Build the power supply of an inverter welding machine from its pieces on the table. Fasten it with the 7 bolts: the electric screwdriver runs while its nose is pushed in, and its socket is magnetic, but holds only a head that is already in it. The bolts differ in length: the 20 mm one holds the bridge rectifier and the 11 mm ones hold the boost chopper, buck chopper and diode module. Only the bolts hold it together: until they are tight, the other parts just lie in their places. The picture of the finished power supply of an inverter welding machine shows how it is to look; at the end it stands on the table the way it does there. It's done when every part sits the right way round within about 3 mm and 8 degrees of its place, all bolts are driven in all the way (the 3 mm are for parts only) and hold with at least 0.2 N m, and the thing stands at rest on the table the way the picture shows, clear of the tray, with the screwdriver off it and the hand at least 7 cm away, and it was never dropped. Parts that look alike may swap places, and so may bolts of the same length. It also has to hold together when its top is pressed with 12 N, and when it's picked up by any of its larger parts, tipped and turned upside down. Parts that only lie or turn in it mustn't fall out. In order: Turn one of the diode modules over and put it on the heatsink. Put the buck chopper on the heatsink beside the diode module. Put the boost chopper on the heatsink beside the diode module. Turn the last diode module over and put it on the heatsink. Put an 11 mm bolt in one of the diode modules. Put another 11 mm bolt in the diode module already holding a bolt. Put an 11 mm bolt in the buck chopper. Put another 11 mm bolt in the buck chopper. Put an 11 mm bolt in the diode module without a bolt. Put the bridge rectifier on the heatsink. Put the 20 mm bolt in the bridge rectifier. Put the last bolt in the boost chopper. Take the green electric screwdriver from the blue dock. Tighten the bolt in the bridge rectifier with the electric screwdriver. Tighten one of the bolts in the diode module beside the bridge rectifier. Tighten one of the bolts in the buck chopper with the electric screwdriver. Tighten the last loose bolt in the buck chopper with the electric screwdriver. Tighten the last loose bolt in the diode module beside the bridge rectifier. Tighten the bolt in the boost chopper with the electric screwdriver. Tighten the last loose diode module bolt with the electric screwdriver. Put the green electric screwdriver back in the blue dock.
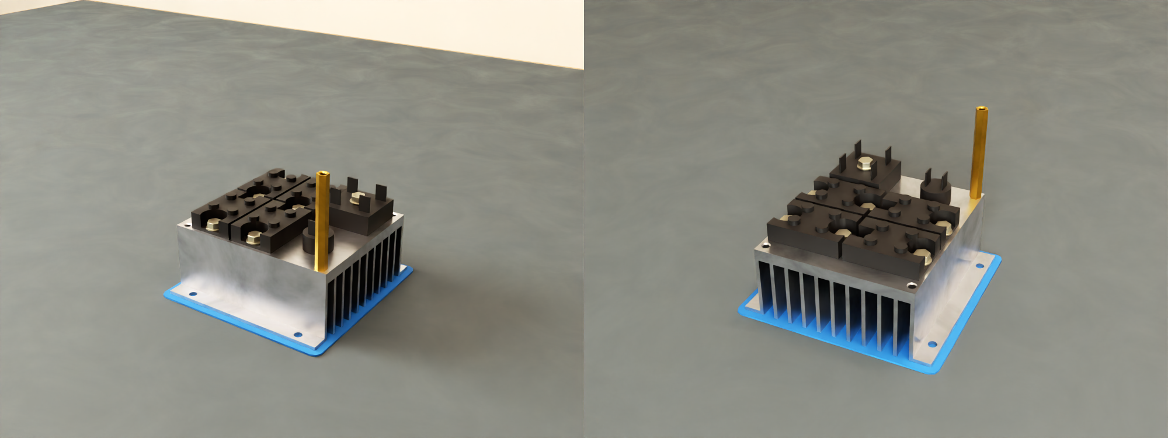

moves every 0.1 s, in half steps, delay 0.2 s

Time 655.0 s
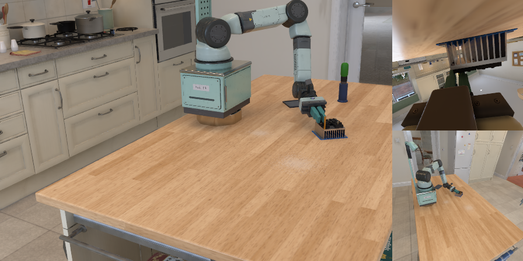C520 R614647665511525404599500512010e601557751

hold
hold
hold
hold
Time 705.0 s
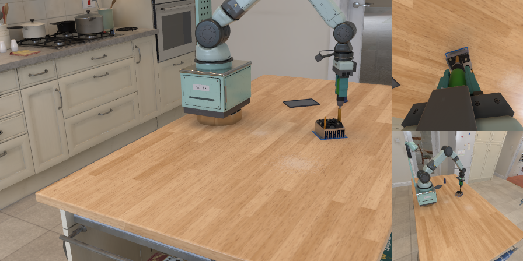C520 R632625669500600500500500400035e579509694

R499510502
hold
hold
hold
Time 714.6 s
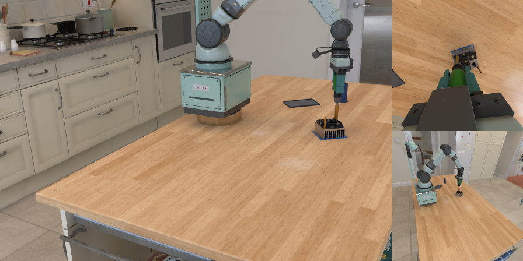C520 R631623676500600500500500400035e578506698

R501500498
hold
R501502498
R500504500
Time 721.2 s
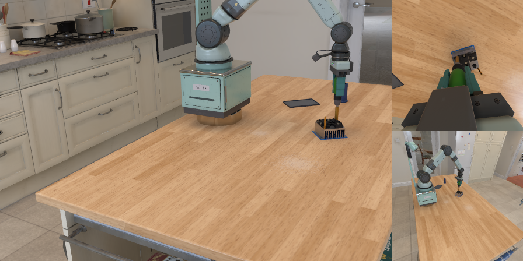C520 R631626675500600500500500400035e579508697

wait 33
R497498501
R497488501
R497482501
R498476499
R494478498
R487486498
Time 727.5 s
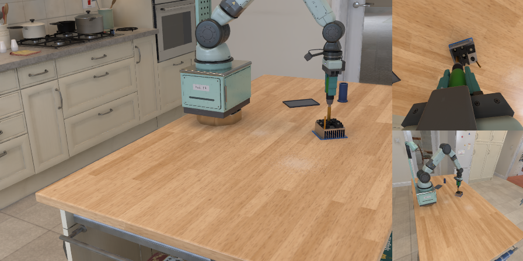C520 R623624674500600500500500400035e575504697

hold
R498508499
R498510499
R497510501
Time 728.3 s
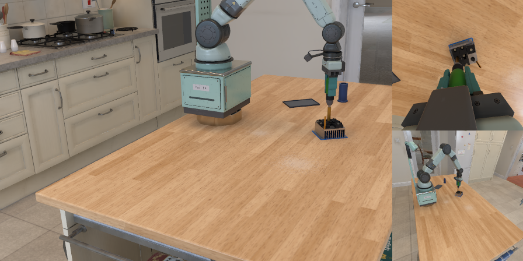C520 R623625674500600500500500400035e575504696

hold
hold
R499510502
hold
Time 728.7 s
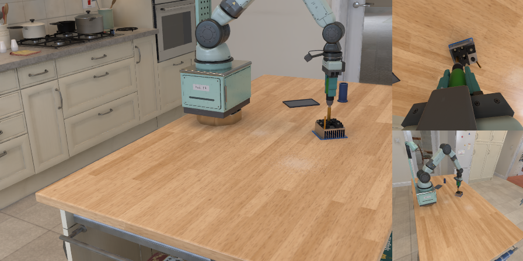C520 R623625674500600500500500400035e576504696

R499510502
hold
hold
hold
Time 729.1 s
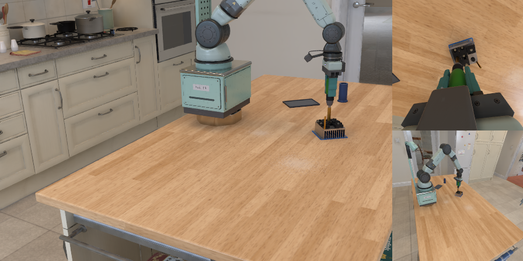C520 R623626675500600500500500400035e576504696

hold
hold
hold
hold
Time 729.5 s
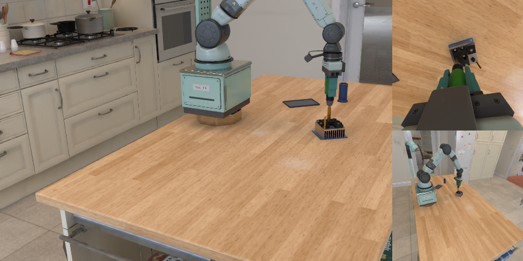C520 R623626675500600500501500400035e576504696

hold
hold
hold
hold
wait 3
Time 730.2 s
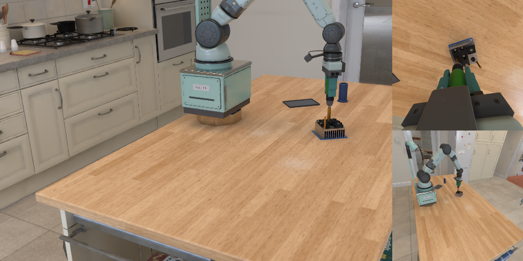C520 R623626675500600500500500400035e576504696

hold
hold
hold
hold
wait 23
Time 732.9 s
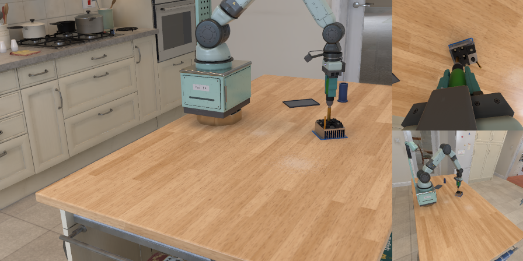C520 R623626675500600500500500400035e576504696

hold
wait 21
R499504502
R497496501
R497488501
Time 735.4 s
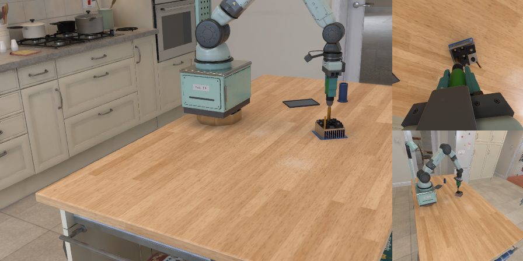C520 R623626675500600500500500400035e576504696

R497482501
R498476499
R501480491
R503488485
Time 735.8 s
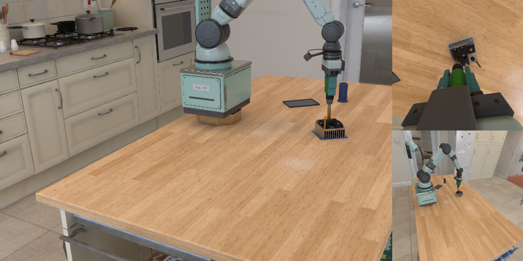C520 R623623675500600500500500400035e574502697

R503494478
R505498475
R504500476
R500502486
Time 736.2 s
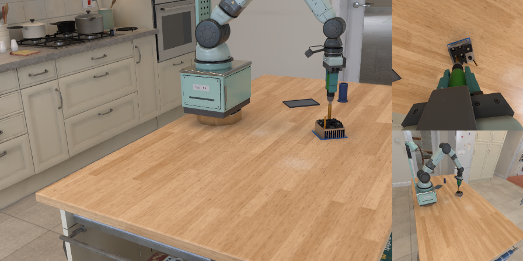C520 R623621672500600500500500400035e573502696

R500506493
R501506498
R502504501
R502504501
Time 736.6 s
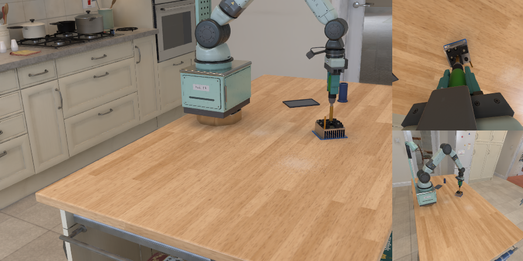C520 R624622668500600500500500400035e574504694

R501504498
R500502500
hold
R500500500
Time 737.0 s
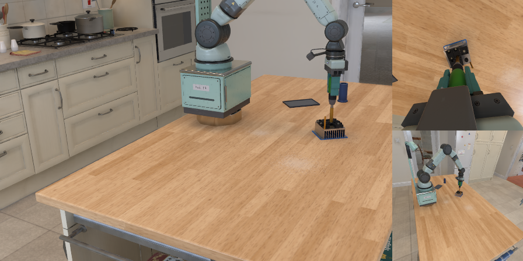C520 R624623668500600500500500400035e575504693

hold
R499498497
hold
hold
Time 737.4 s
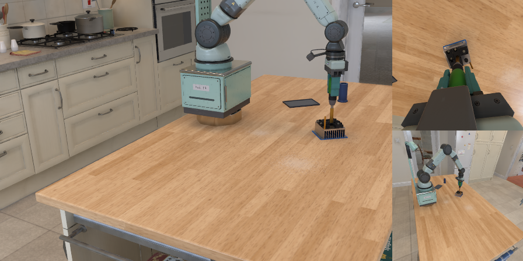C520 R624623668500600500500500400035e575505693

R500500500
R500504500
R500506500
R500508500
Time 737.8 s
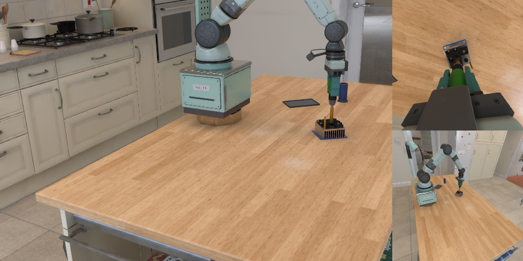C520 R624623668500600500500500400035e575505693

R500510500
R500510500
hold
hold
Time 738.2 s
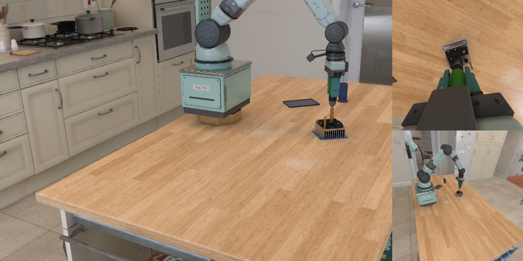C520 R624624668500600500500500400035e575505693

hold
hold
hold
hold
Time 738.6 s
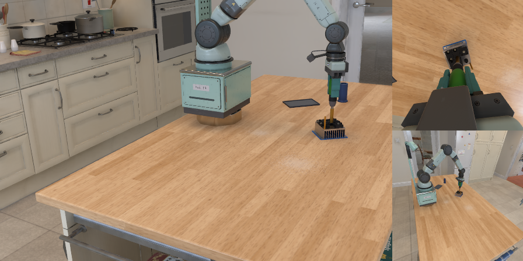C520 R624624668500600500500500400035e575505693

hold
hold
hold
R500508500
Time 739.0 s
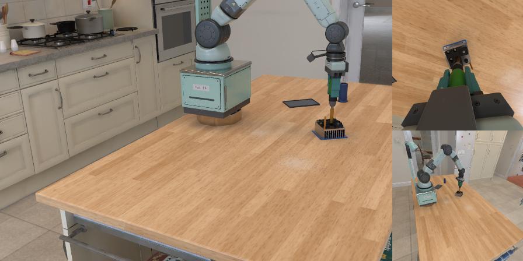C520 R624624668500600500500500400035e575505693

R500510500
R498510499500500500500
hold
R497508501
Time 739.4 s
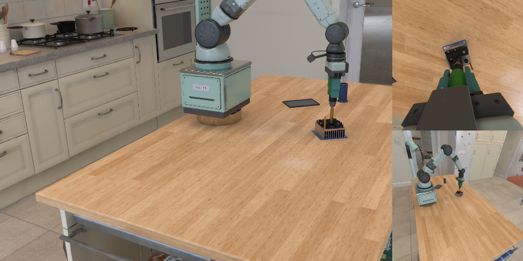C520 R624625668499600500500500400035e576506693

hold
hold
hold
hold
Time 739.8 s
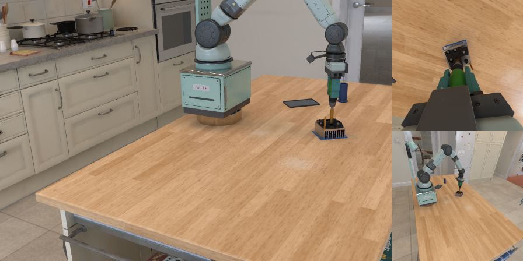C520 R624625668500600500500500400035e576506693

R498508499
hold
hold
hold
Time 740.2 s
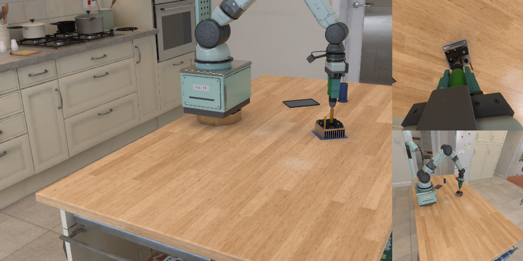C520 R624625668500600500500500400035e576506692

R500508500
hold
hold
R498510499
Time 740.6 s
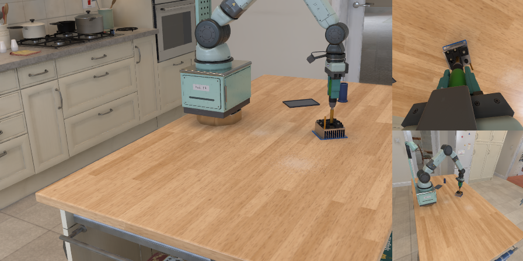C520 R624625668499600500500500400035e576506693

hold
hold
hold
hold
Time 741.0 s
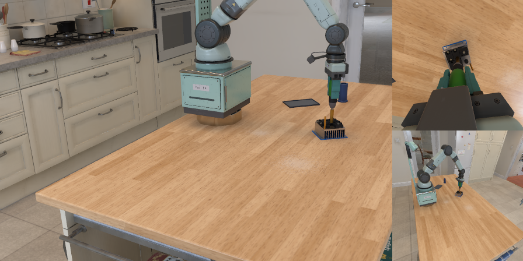C520 R624626668499600500501500400035e576506692

hold
hold
hold
hold
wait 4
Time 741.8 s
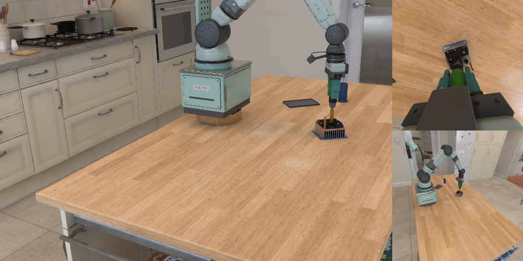C520 R624626668499600500500500400035e576506692

hold
hold
hold
hold
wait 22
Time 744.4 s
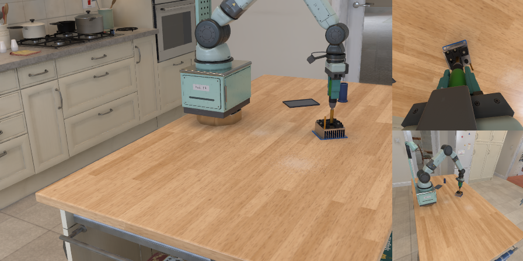C520 R624626668499600500500500400035e576506692

hold
hold
hold
hold
